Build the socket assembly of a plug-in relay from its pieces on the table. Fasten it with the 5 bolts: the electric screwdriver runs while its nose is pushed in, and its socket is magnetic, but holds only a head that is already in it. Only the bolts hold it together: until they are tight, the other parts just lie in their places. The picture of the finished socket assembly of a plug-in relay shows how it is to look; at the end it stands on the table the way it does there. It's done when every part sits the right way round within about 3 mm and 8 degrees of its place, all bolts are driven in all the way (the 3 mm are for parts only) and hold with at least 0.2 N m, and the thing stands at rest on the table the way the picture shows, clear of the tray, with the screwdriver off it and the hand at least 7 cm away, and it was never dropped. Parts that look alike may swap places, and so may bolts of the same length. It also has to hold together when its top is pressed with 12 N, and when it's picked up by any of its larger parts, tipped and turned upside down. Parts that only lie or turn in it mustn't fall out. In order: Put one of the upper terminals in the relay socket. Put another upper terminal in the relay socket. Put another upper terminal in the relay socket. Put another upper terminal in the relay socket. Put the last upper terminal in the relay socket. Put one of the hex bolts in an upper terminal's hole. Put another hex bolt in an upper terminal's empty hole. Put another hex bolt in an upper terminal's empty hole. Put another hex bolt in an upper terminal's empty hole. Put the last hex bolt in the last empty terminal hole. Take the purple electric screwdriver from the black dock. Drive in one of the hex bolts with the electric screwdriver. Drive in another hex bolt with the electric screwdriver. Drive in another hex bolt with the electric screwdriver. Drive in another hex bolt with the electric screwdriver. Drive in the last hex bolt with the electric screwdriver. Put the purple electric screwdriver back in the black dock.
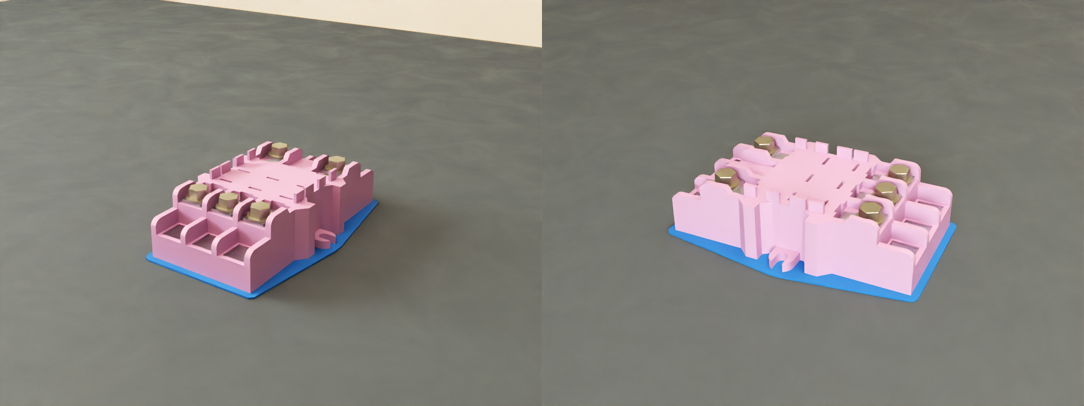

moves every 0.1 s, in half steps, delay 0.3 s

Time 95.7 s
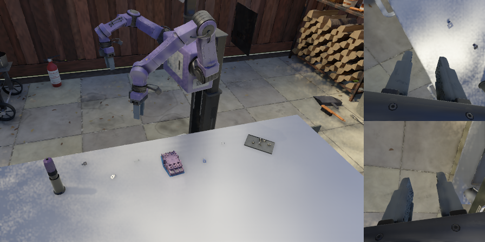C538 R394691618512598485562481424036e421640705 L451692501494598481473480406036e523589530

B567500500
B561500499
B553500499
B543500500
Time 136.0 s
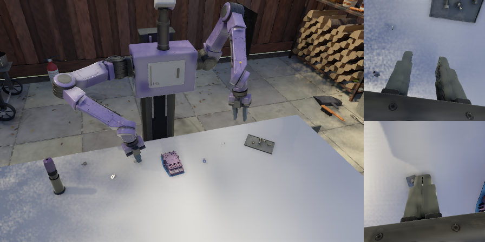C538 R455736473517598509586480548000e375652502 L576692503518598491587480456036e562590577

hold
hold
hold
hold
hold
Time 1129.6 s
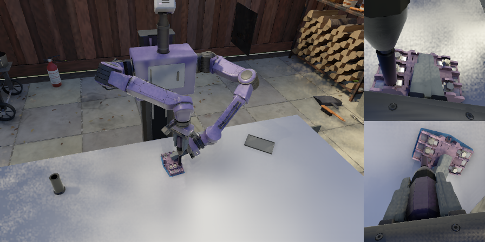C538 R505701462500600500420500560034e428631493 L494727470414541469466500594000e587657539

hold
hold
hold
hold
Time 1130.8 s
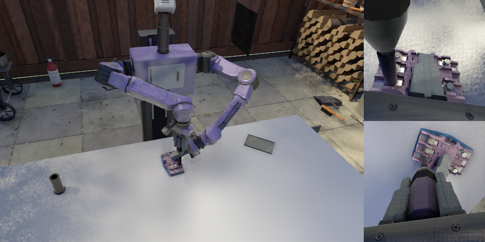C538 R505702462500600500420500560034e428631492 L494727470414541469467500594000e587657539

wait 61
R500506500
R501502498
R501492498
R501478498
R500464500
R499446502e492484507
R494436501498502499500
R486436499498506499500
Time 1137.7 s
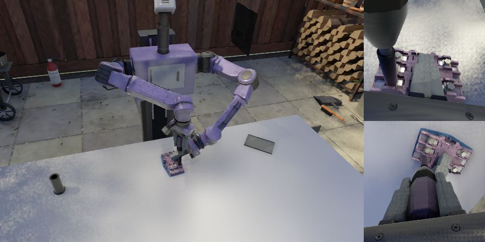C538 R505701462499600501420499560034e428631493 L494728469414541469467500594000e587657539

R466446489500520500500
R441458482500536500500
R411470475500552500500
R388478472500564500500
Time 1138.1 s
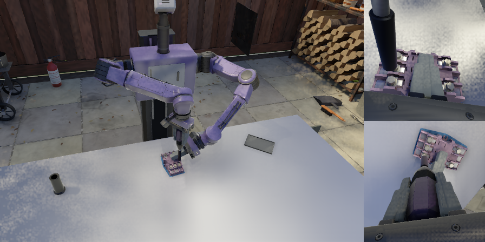C538 R504691462500600500421500561034e427628494 L495727470414541469466500594000e587657539

R375484469500572500500e407480522
R373486468502576501500
R370488469502576501500
R369490467502576501500
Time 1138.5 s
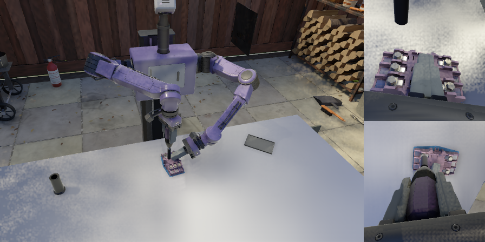C538 R490686458500600500442500581034e417623497 L495727470414541469467500594000e587657539

R364490466500576500500e416496534
R363490465499576502500
R363488465500576503500
R364486466502578501500
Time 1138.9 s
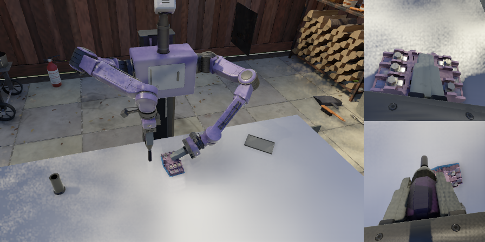C538 R469685453500600500481500598034e402620502 L495727469414541469467500594000e587657539

R366486468502578501500e438506535
R366486468500578500500
R366486465499578502500
R366486460499578502500
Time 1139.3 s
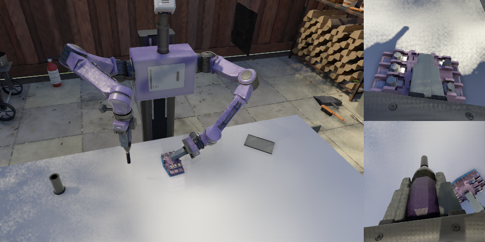C538 R446683447500600500524500597034e390620508 L494727469414541469467500594000e587657539

R365486459499576502500e469508521
R366484460500576500500
R365486462500576500500
R365484462500578500500
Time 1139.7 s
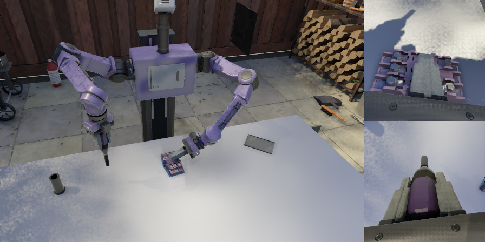C538 R425681441500600500563500578034e382621513 L494727469414541469467500594000e587657539

R367486463500578503500e493506502
R367486466500578503500
R372490467500574503500
R378494469499568502500
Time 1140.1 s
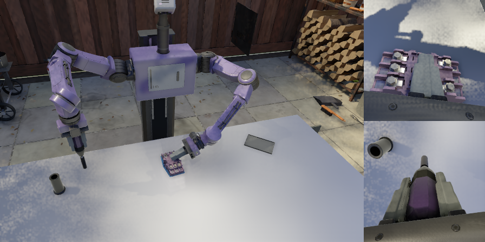C538 R403679435501600500589499545034e378623516 L494727470414541469466500594000e587657539

R401502474499556502500
R429510481499540502500
R460514490499524502500
R482510494
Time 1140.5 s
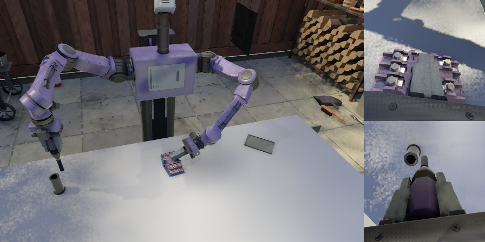C538 R382678430500600500600500505034e378624514 L494727469414541469466500594000e587657539

hold
R499500502
hold
hold
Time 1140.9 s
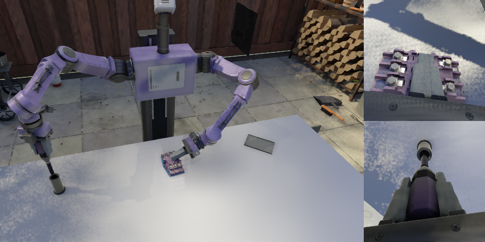C538 R375681428500600500600500491034e378626512 L494727469414541469466500594000e587657539

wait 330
R502500501 L502496501
R502502501 L503492502
R502512501 L505482504
R502522501 L506472505
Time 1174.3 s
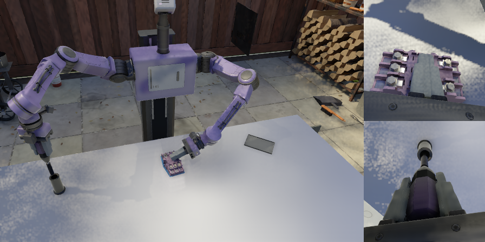C538 R375681428500600500600500491034e378626512 L494727469414541469467500594000e587657539

R502536501e488516499 L511460506
R502548501 L517454508500500500540
R500560503 L527450511500500500540
R500566503 L539448512500500500540
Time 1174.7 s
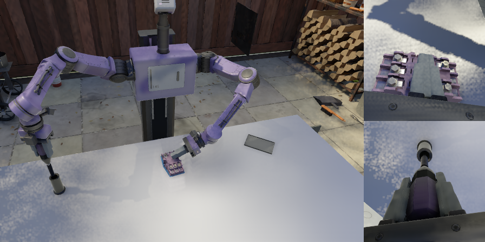C538 R375683428500600500600500491034e378626512 L495725470414541469466500594000e588656540

R499568504 L547446514500500500540
R500566503 L551444516e528462542
R502556501 L553444516
R502546501 L552444517
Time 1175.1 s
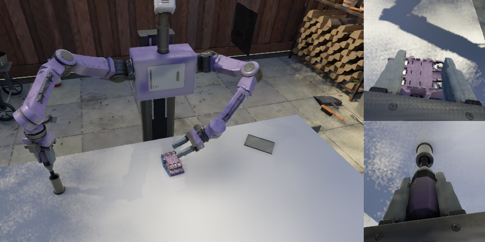C538 R375694428500600500600500491034e376630512 L500717471414541469466500594068e590649543

R502534501 L552444517
R502524501 L551444519500502500500
R502516501e497512498 L543450516
R502510501 L533460513
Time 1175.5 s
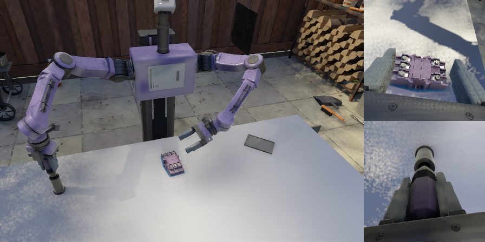C538 R375703428500600500600500491034e375632511 L508708474414541469466500594080e595643550

L522476507
R499502502500500500532
R499500502
hold
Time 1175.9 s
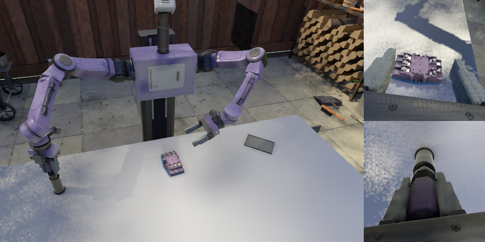C538 R375707428500600500600500491034e374634511 L515700476414541469466500594080e598637557

hold
hold
R500496500
R500488500
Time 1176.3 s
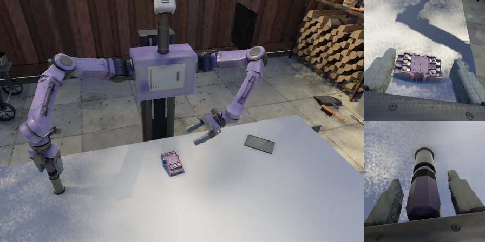C538 R375707429500600500600500491066e374634511 L516699476414541470467500594080e598636559

R502470501
R502450501
R502434501
R500426500
R500424500
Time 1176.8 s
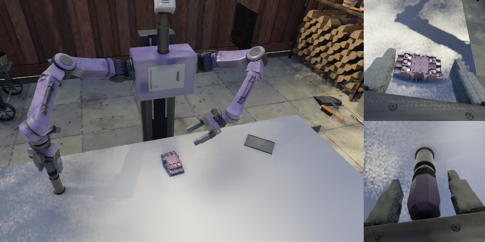C538 R375704429500600500600500491066e374634511 L516699476414541470467500594080e598636559

R502424501
R502424501e510480503
R502426501
R500434500
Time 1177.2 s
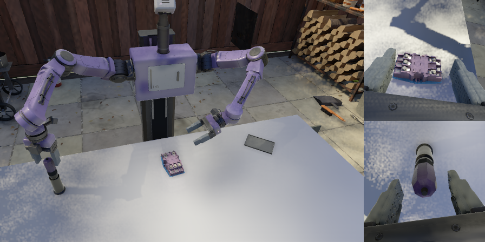C538 R375693429500600499600500491066e375630512 L516699476414541470467500594080e598636559

R500450500
R500470500
R500486500
hold
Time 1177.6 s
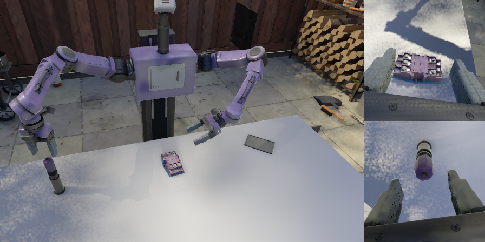C538 R376681429500600499600500491066e377626513 L516699476414541470467500594080e598636559

hold
hold
hold
hold
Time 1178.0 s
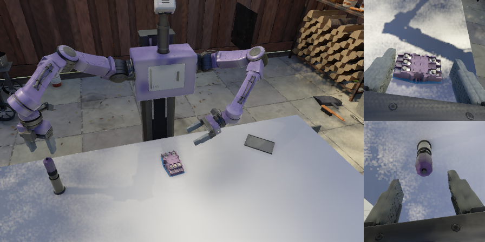C538 R376678429500600500600500491066e378625513 L516699476414541470467500594080e598636559

hold
hold
hold
hold
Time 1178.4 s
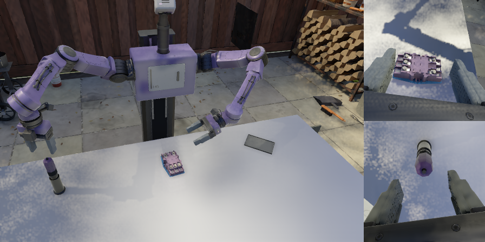C538 R376678429500600500600500491066e378625513 L516699476414541470467500594080e598636559

hold
hold
hold
hold
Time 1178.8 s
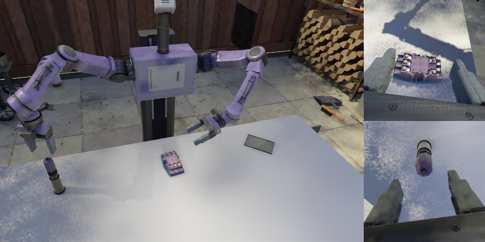C538 R376678429500600500600500491066e378625513 L516699476414541470467500594080e598636559

done
